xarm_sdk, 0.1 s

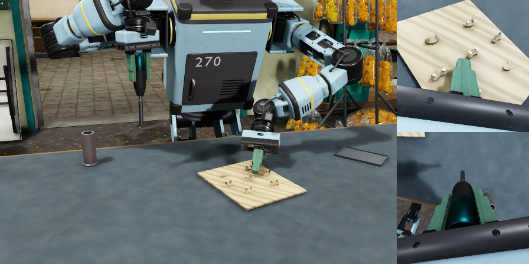R 417 -330 294, -1 -1 -100, 50 -87 0, 35. L 520 -19 28, 71 -41 -57, -50 -87 0, 0. Base. Camera 1534 -445 513, -92 23 -32, 24 97 0
right.set_servo_cartesian([417.2, -330.2, 293.9, 179.8, 0.5, 29.9])
right.set_gripper_position(270)
left.set_servo_cartesian([519.7, -19.5, 27.8, 180.0, -55.1, -29.7])
left.set_gripper_position(0)
base.move(0.0, 0.0, 0.0)

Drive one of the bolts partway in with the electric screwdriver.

right.set_servo_cartesian([445.3, -290.4, 286.8, 180.0, 0.3, 30.0])
right.set_gripper_position(193)
left.set_servo_cartesian([518.8, -19.4, 26.5, 179.9, -55.0, -29.6])
